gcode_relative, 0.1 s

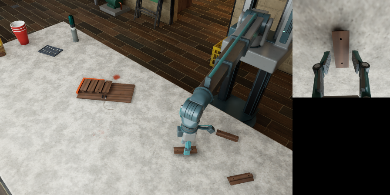R 887 155 39, 0 0 -100, 69 72 0, 48. Base. Camera 1471 478 936, -53 -51 -68, -69 72 0

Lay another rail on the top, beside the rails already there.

G91 G1 X0.3 Y0.2 Z-3.2
